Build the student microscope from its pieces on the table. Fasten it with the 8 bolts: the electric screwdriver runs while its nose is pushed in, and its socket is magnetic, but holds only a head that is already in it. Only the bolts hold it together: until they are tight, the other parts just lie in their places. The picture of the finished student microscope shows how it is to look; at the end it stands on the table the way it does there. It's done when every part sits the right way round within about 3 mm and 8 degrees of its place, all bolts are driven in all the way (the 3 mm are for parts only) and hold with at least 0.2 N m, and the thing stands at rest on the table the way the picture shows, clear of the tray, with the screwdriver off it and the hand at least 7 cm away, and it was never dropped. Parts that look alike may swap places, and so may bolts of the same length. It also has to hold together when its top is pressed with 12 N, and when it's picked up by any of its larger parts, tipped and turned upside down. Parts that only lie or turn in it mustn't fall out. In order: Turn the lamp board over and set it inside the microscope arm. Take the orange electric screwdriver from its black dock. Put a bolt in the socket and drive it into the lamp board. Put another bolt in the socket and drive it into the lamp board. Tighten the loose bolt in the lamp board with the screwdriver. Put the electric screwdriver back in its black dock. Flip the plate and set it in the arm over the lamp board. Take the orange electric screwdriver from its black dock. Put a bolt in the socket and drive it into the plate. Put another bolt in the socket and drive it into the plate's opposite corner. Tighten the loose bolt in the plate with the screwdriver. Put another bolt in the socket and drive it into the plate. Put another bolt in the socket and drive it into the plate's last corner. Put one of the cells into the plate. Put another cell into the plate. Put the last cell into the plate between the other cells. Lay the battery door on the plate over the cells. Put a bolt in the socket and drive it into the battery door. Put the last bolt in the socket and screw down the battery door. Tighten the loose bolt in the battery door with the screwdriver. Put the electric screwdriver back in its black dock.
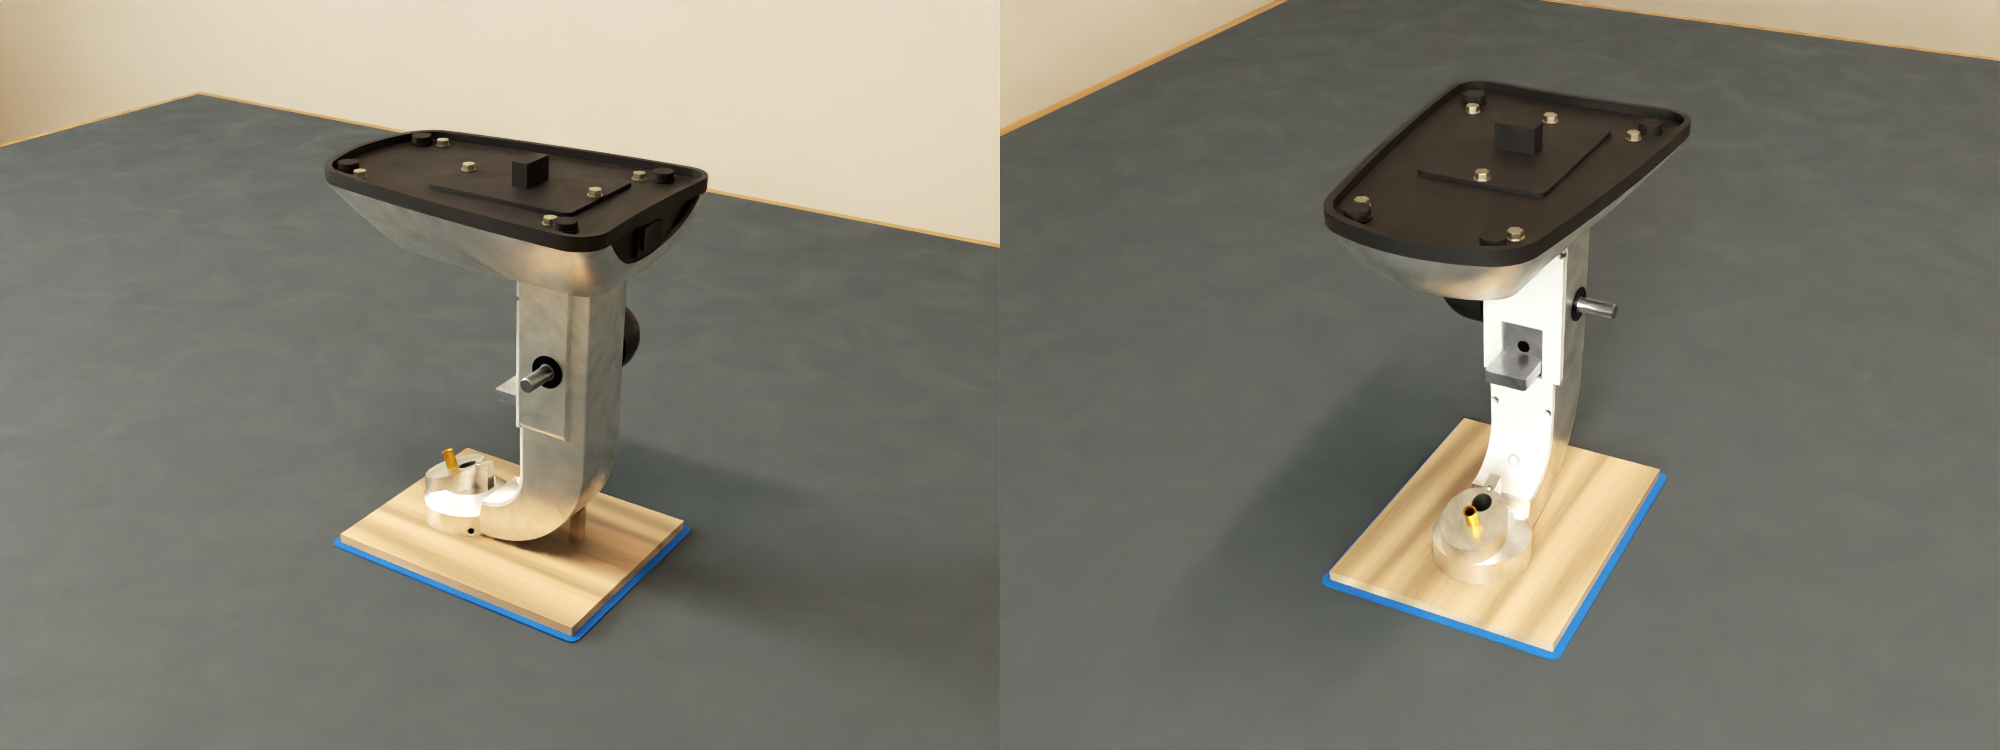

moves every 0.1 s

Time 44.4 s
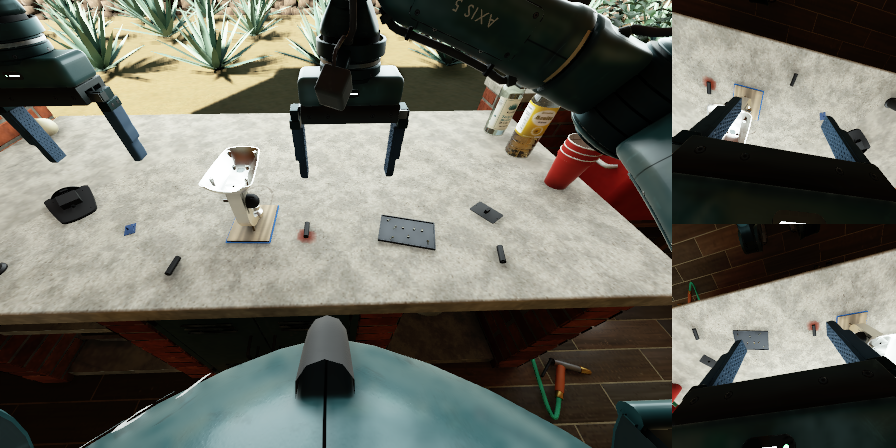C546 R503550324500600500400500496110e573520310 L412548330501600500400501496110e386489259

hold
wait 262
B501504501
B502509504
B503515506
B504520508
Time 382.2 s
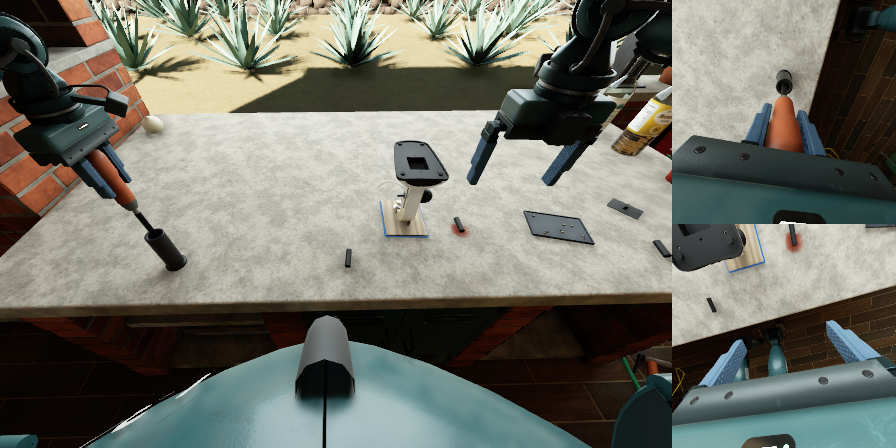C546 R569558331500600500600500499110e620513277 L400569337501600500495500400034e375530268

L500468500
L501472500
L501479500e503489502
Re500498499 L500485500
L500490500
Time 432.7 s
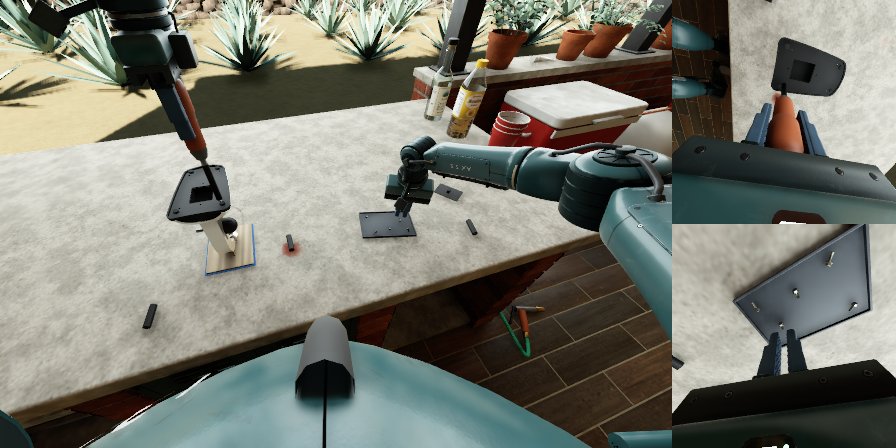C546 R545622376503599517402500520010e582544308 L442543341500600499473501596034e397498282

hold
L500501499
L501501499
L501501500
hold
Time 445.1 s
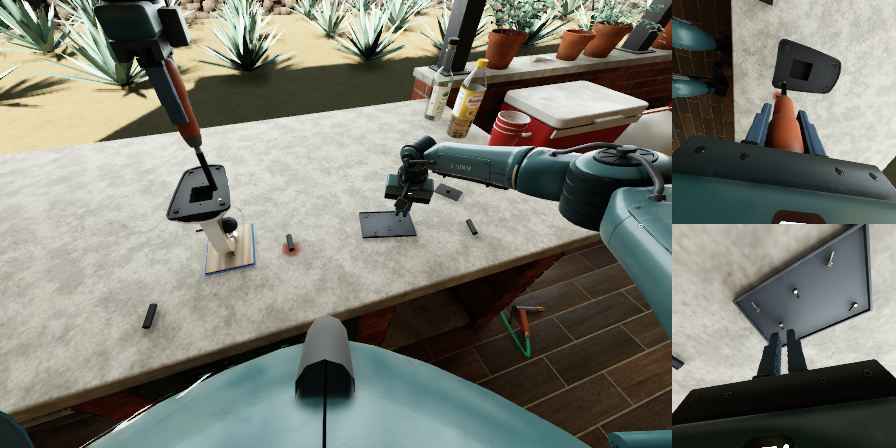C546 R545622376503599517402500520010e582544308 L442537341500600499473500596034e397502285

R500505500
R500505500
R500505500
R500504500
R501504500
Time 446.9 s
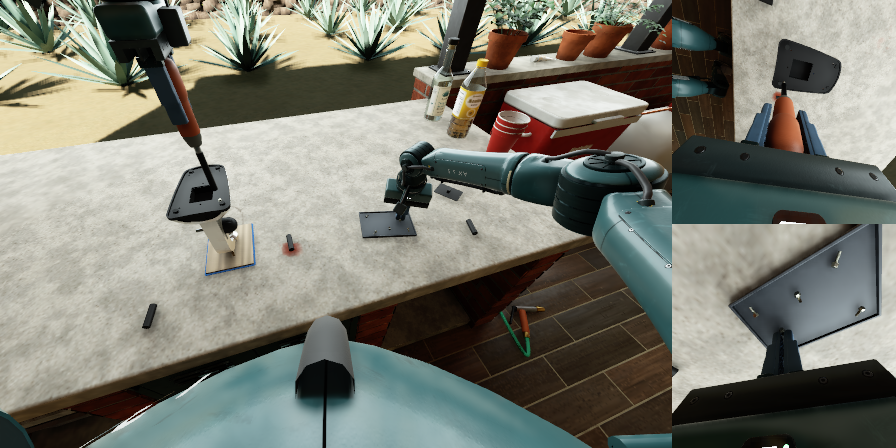C546 R545626377503599516402500520002e581546308 L442537341500600499473500596034e397502285

hold
hold
hold
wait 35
L500499500500501500500
R500498500 L502499500500504500500
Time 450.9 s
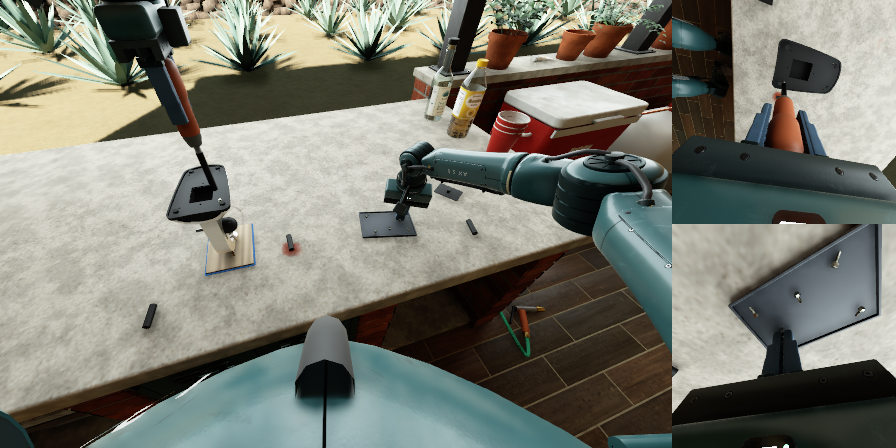C546 R545626377503599516402500520002e581546308 L442537341500600499474500596034e397502285

R500496499 L504498501500509500500
R500490499500501501500 L508496502500517500500
R499483499499503504500 L511495503500525500500
R496474499497507509500 L514495504500533500500
R492470497495511513500 L517495504500539500500
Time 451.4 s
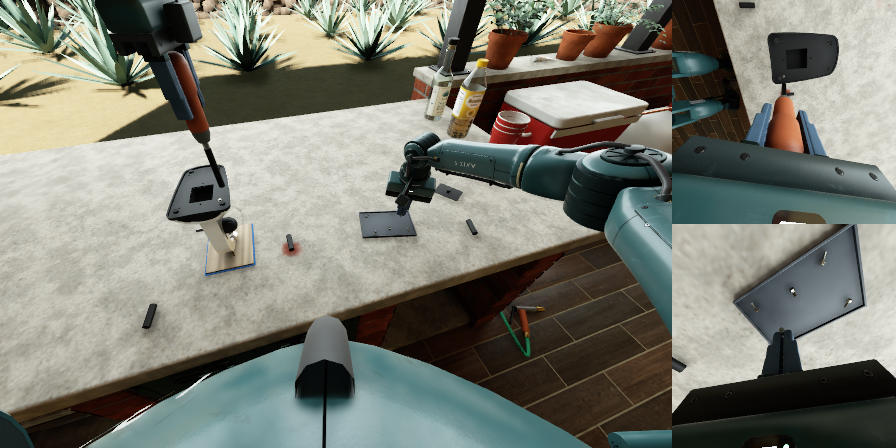C546 R544619376498599515403494524002e584543308 L446536342500600499509501600034e400502287

R484469493492515519500 L520494505500543500500e515496508
R477473490489518523500 L521494505500545500500e517491506
R466479486486520525500 L521494505500546500500
R457487483483521526500 L519495505500545499500
R449492480480521526500 L519497505500545499500
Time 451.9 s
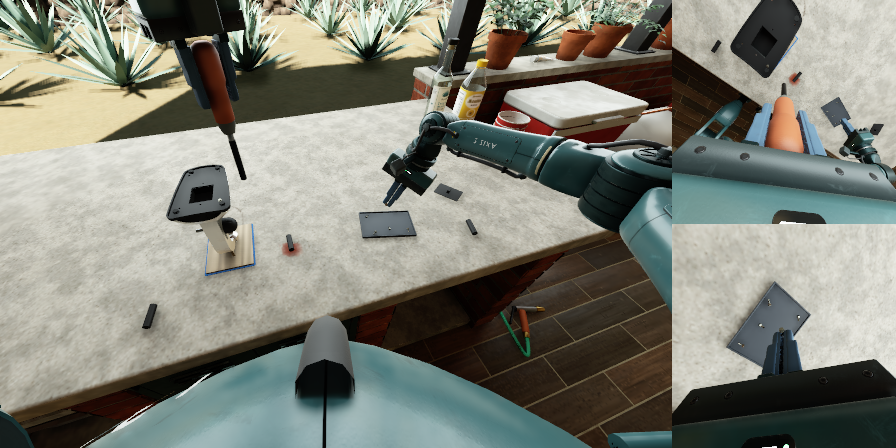C546 R530607370462592500425469558002e587544306 L457534345500600499578501563034e409500292

R447495479479520525500 L521497504500545500500e517494505
R446497478477519525500 L522498504500546500500
R449499478475517524500 L521498505500545500500
R451502480474515523500 L519501505500545499500
R454504481474513521500 L518504505500546499500
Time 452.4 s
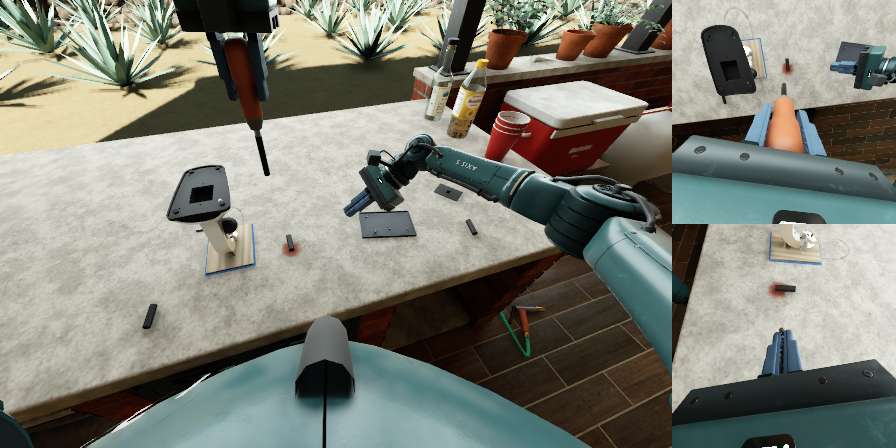C546 R503605359425564485462477590002e583557305 L467533348500600499599500487034e418500296

R461506484477511517500 L517506503501546499500e513505506
R470506488482508513500e485521497 L517509502501546500500
R479505491487504509500 L515512503500545500500
R487502494492502506500 L513515503500546500500
R494502497496501503500 L510517503500545499500
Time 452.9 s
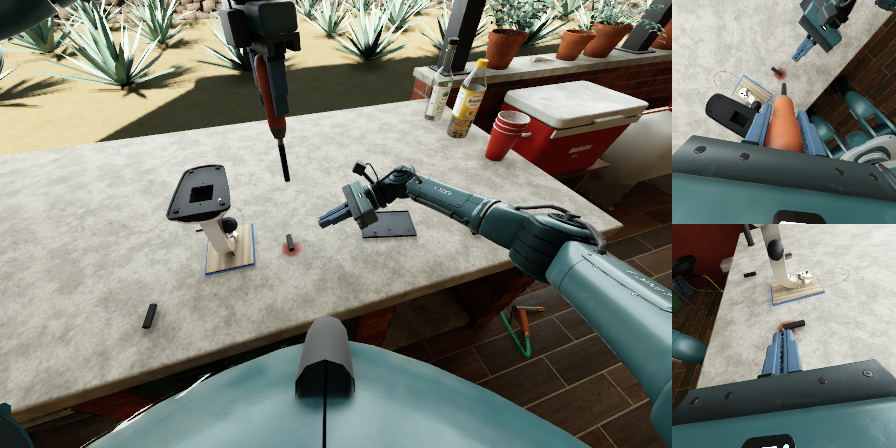C546 R489608353411541478476500597002e575566303 L475539350500600500557500418034e423504300

R498500499499501501500 L511516503500545499500
R500500500 L513516503500545500500
L513517503500546500500
L512517503500546500500
L510517503500546499500
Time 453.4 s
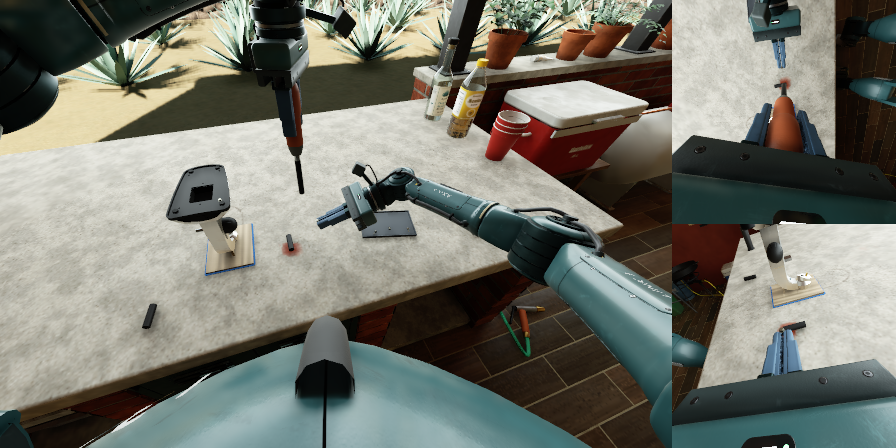C546 R488608353411540479477500597002e575567303 L481548352500600499480499402034e427511303

L510517501501545499500
L509518501501543499500
L510518501501539500500
L508518501500532500500
L506515501500523500500
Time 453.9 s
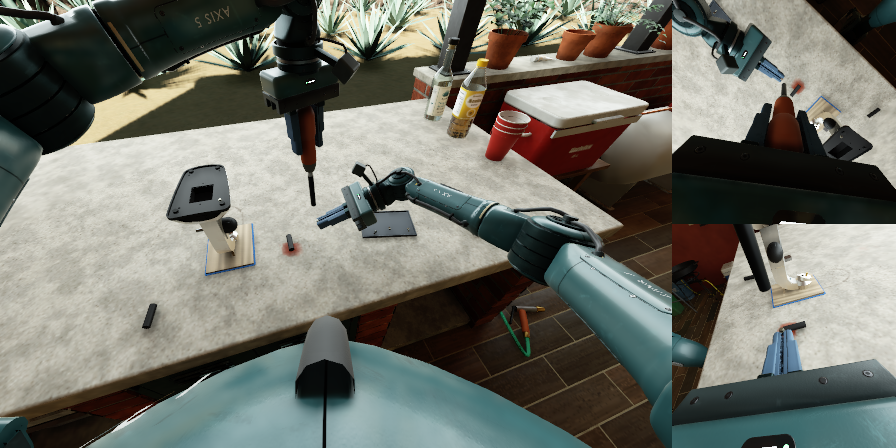C546 R488608353411540479477500597002e575567303 L486558353501600500420501440034e429517305

L504513501500516500500
L502509501500508500500
L501507500500503500500
hold
hold
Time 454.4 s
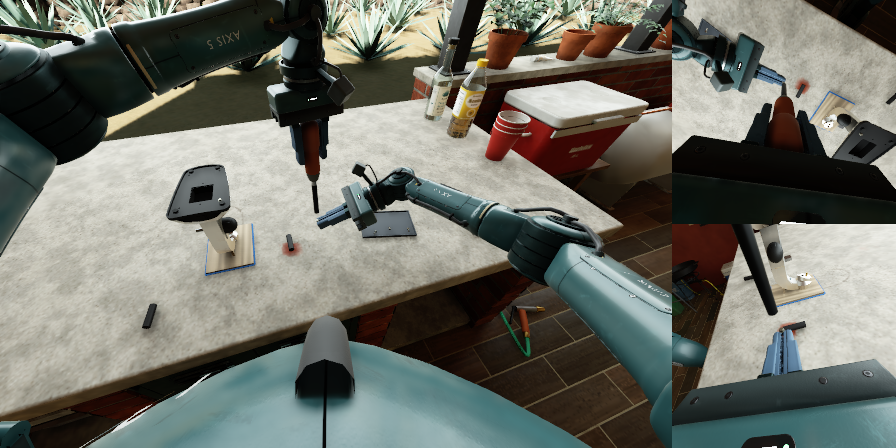C546 R488608353411540479477500597002e575567303 L488563353501600499412501453034e430519306

hold
hold
L500499500
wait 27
L500500500
L499502500
L499505501
L499506501
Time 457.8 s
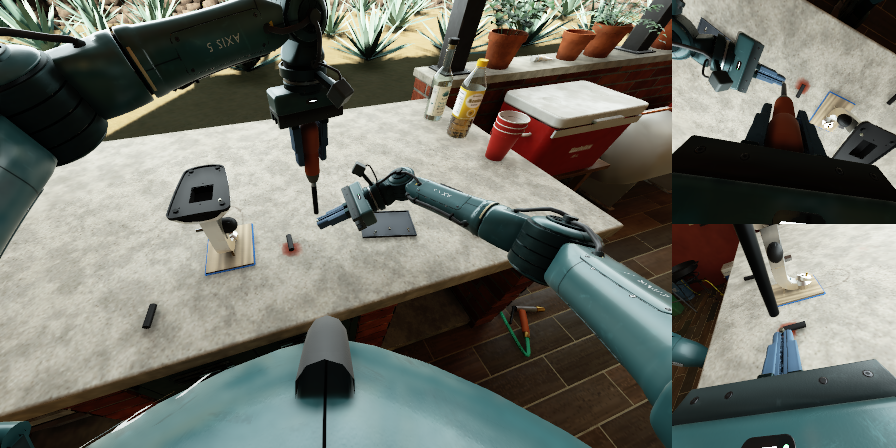C546 R488608353411540479477500597002e575567303 L487564353501600500412501452034e429520306

L500506501
L500505501
L500505501
L500505500
L500504500
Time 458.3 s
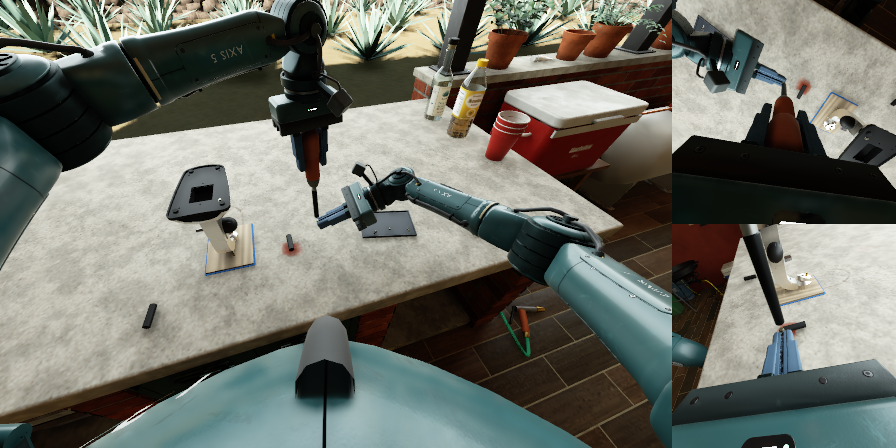C546 R488608353411540479477500597002e575567303 L487567354501600499412501452034e429522306

L500503500
L500502500
L500502500
L500501500
L500501500
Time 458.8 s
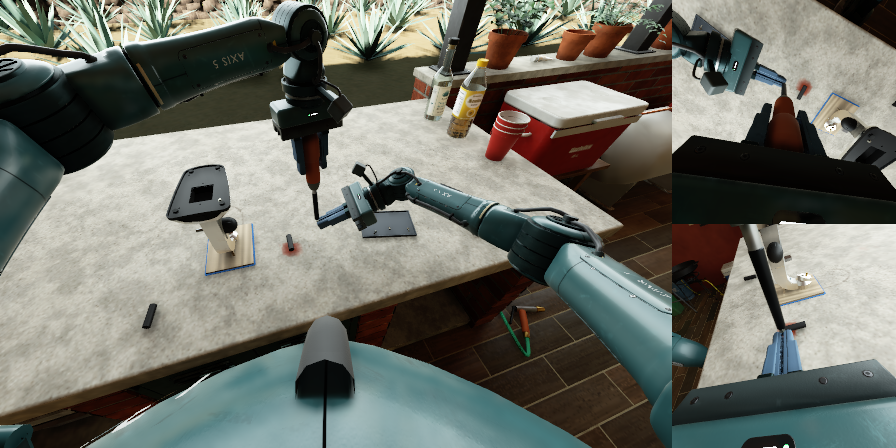C546 R488608353411540479477500597002e575567303 L487569354501600500412501452034e429523306

L499501500
L499502500
R500499500 L500502500
hold
L500502499
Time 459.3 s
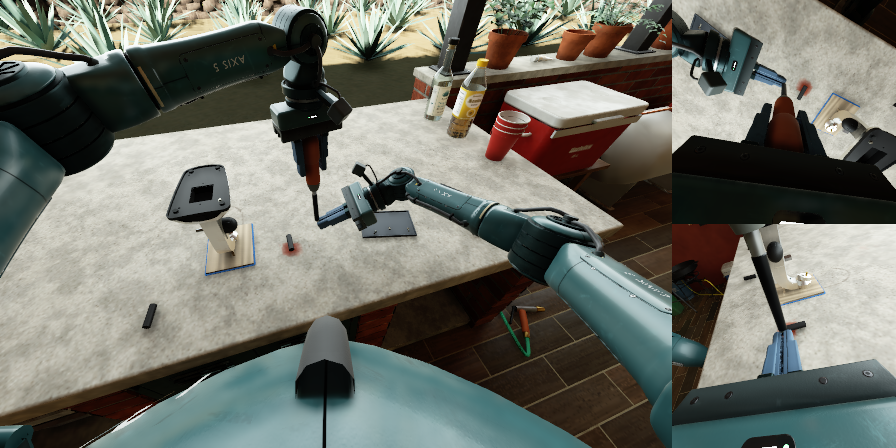C546 R488608353411540479477500597002e575567303 L487570354501600500412501452034e429523306

R500499500 L500499500
R500499500
hold
hold
hold
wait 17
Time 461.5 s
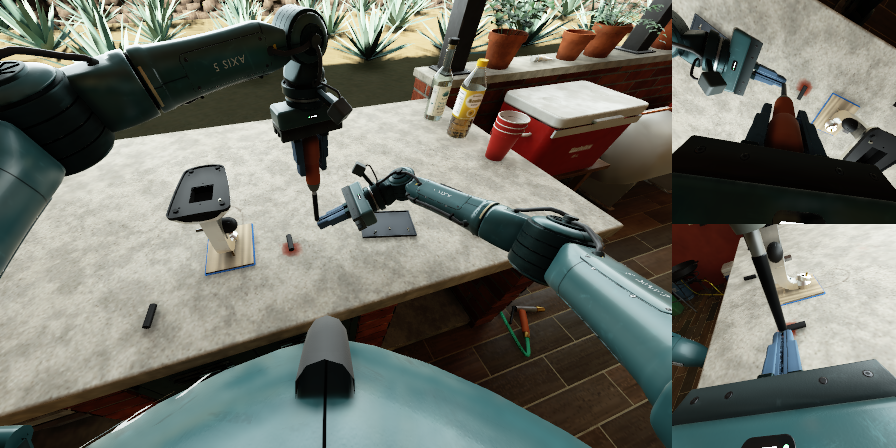C546 R488608353411540479477500597002e575567303 L487570354501600499412501452034e429523306

L500500499500495500500
L500500499500489500500
L500500498500486500500
L501500498500486500500
L501500499500486500500
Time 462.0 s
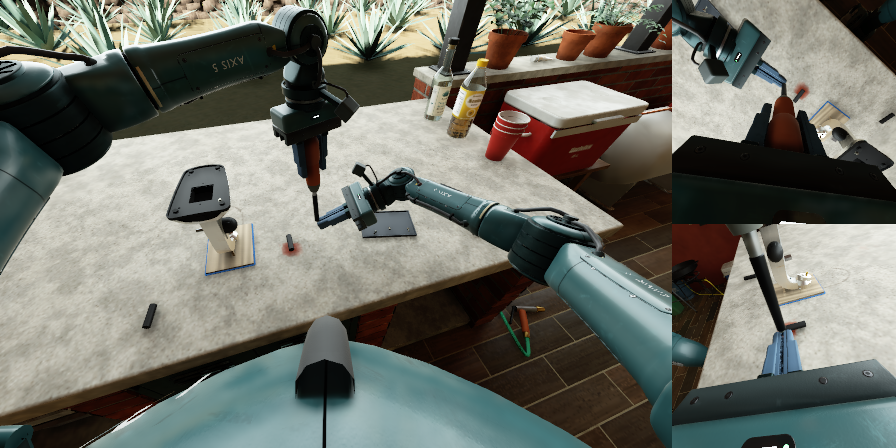C546 R488608353411540479477500597002e575567303 L487570353501600500423501436034e429523306

L501500502499485500500
L500500501500485500500
L500500501500486500500
L499500499501486500500
L499500500500485500500
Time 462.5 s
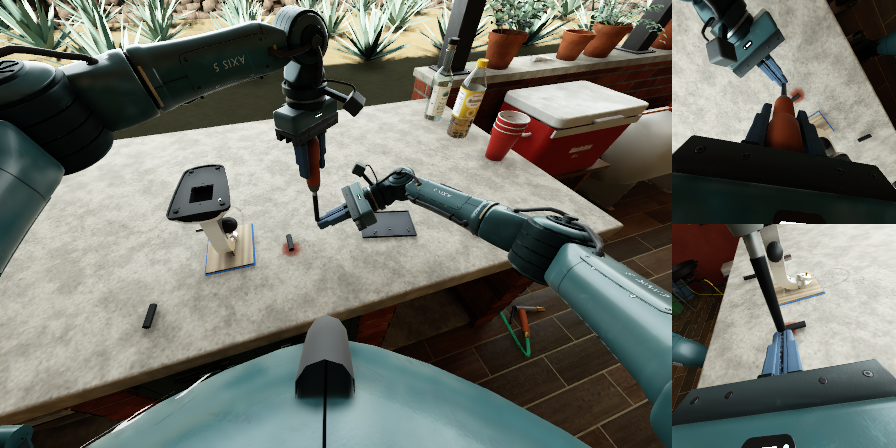C546 R488608353411540479477500597002e575567303 L487570354501600500443501418034e429523306

L500500500500485500500
L500499500500486500500
L501500499501486500500
L501500499501486500500
L500500501500486500500
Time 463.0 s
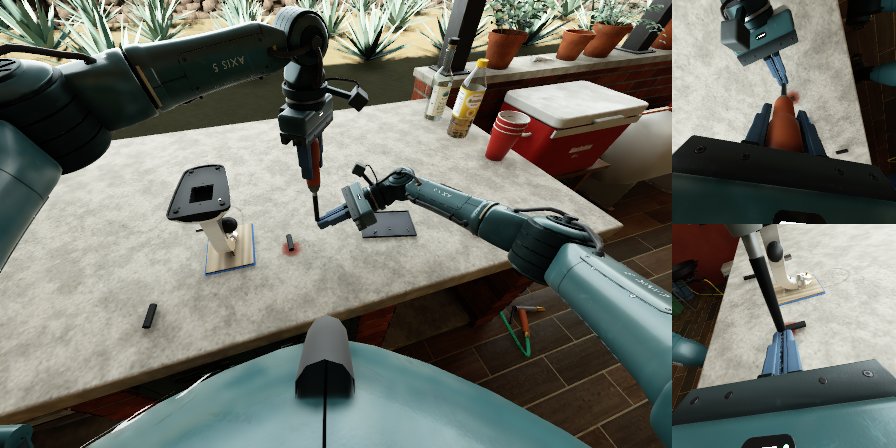C546 R488608353411540479477500597002e575567303 L487570353501600500464501407034e429522306

L500499501500486500500
L500499501500485500500
L500500500501485500500
L500500500501486500500
L500499500501486500500
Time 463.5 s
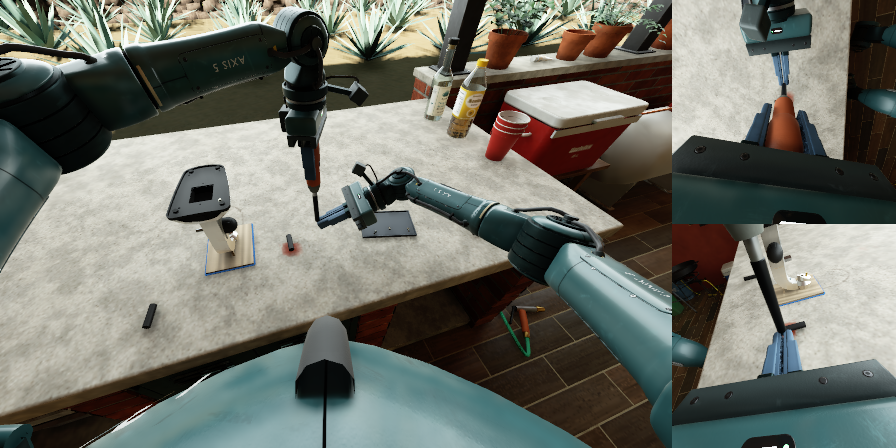C546 R488608353411540479477500597002e575567303 L487570353501600500491500400034e429522306

L500499500501486500500
L500499500501485500500
L500499501500485500500
L500499501500486500500
L500500500501492500500
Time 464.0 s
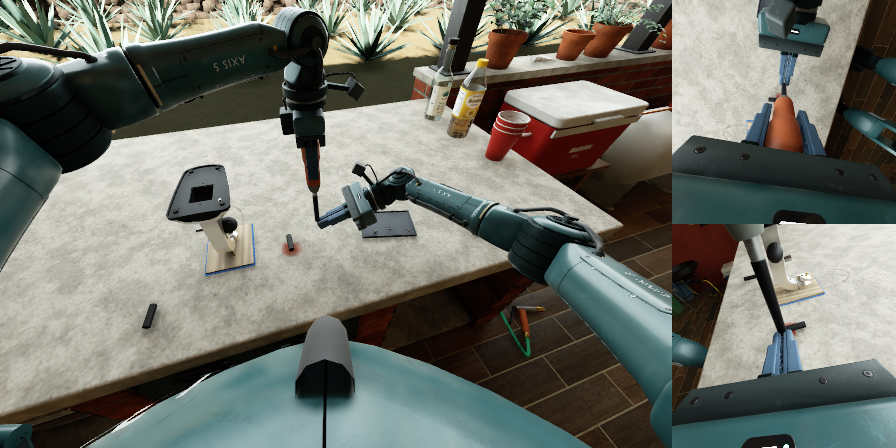C546 R488608353411540479477500597002e575567303 L487570353501600500517500401034e429522306

hold
L500499500501499500500
hold
hold
Le499508501
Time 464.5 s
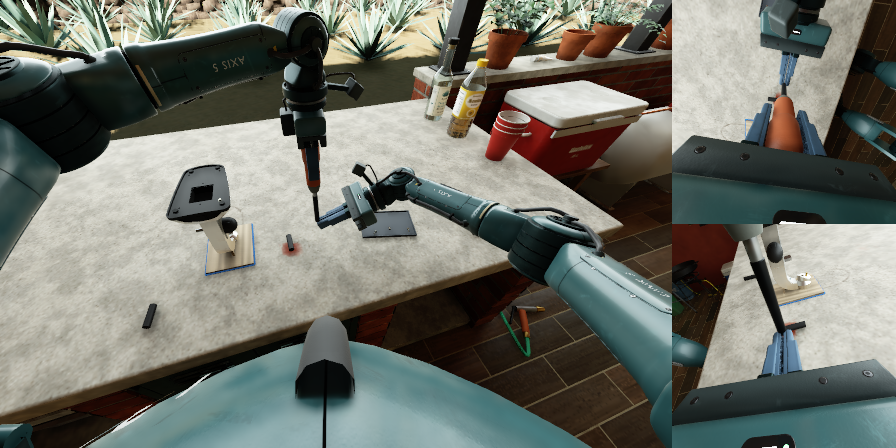C546 R488608353411540479477500597002e575567303 L487570353501600500518500402034e429522306

hold
hold
hold
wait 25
R500500500500500500514
R500500500500500500508
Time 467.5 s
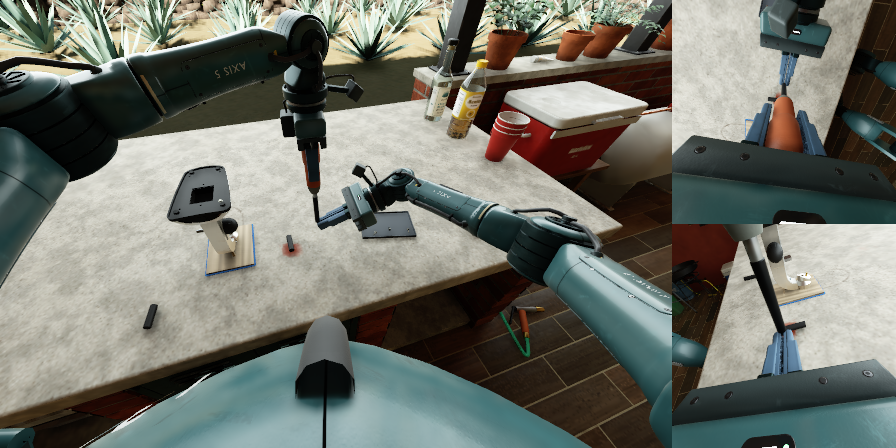C546 R488608353411540479477500597002e575567303 L487571353501600500518500402034e429525306

hold
hold
hold
R502500500 L500497500
R505500501 L500493500
R511500503502499499500 L500488500
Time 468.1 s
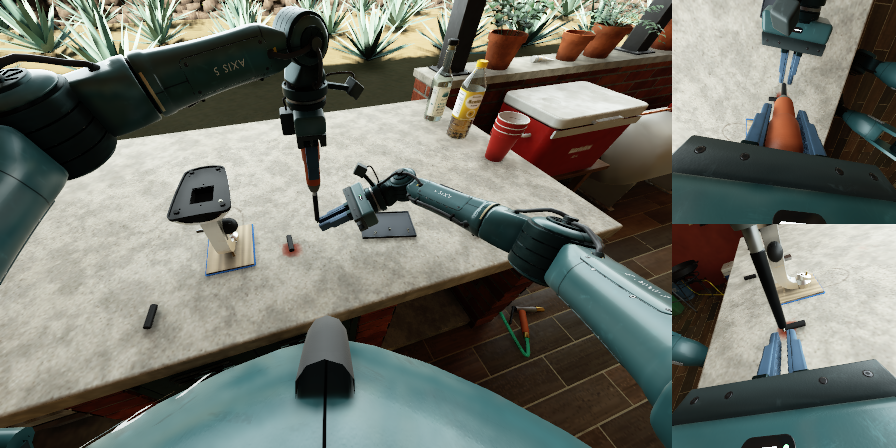C546 R489608353411540479477500597010e575567303 L487570354501600501518501402034e429524306

R517500505506498497500 L500481500
R524500506511496494500 L500472500
R529501507517494491500 L499465500
R532502509523491487500 L496460501500499500500
R533502511527487484500 L490460501500498500500
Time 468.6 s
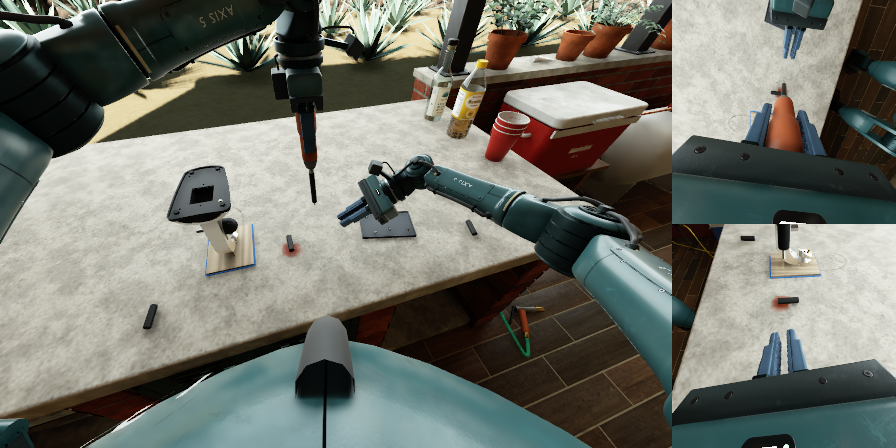C546 R501609357418555483468481593010e583562303 L486556354501600501519501402034e430517306

R534502512529483481500 L482464502
R535502512529481479500 L472471504500499500500e486481491
R535502512528479478500 L464479506500498500500
R535503512526477477500 L458485506
R535503512524476476500 L454490506500498500500e472492489
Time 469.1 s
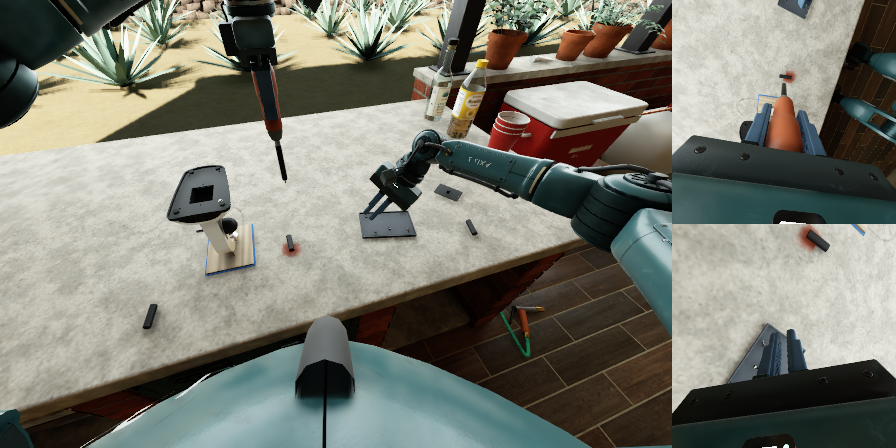C546 R520610363449586496428460557010e589550304 L471542356501600501521501402034e423510302

R534504511522475476500 L450490506e472488486
R530507509519474475500 L449490505500498500500
R524511508515475475500 L450490506
R518516507512478478500 L450489508500498500500
R512519504509482482500 L450489508
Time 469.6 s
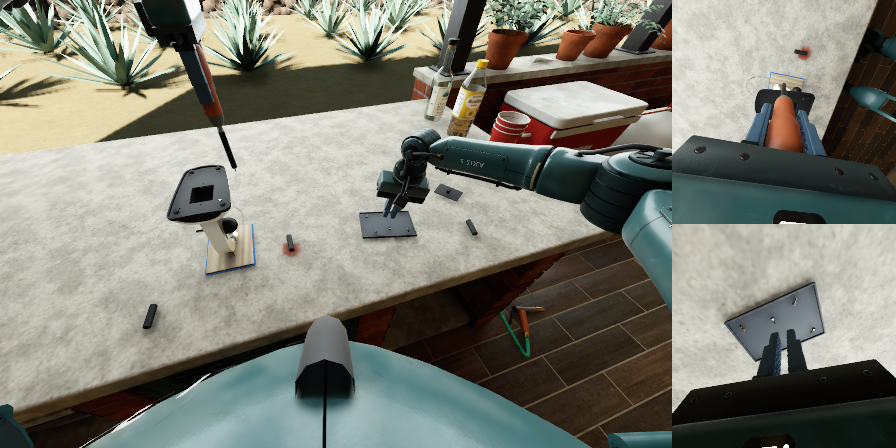C546 R535616368490599513401489505010e588543306 L443536359502600501525501403034e411506296

R507519502506487487500 L452489506501499501500
R503516501503492491500 L452490505501498501500
R502512500 L455492504
R500508500 L462495504500499500500
R500504500500500500500 L471498504
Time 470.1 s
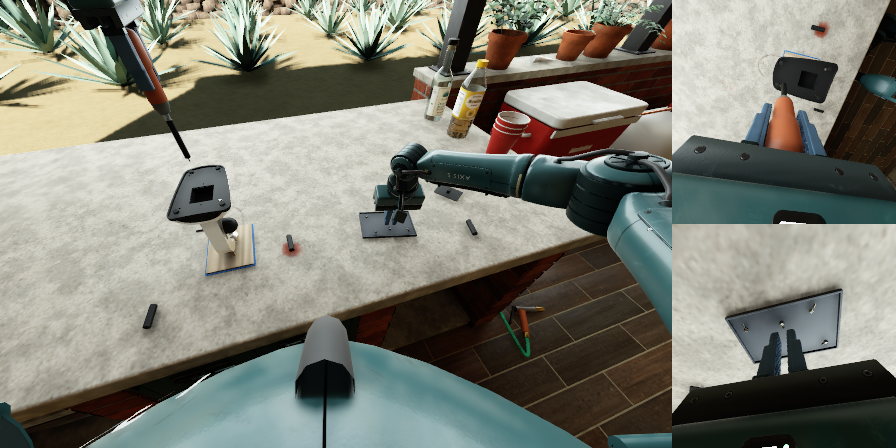C546 R536623369499599517400500494010e585545307 L420533362501600502527501404034e405506292

L481501504500499500500
L489503503
L495503502
hold
hold
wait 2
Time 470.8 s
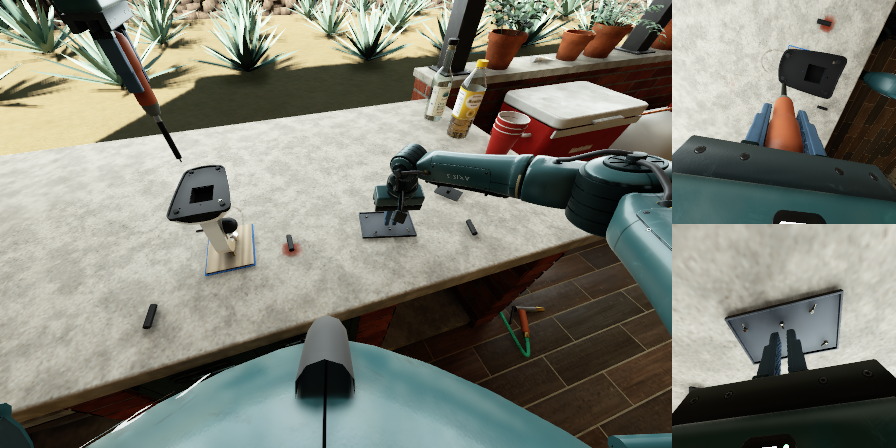C546 R536623369499599517400500494010e585545307 L416534363501600502528501404034e405507293

hold
hold
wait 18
L501500499
L501502499
L500504499
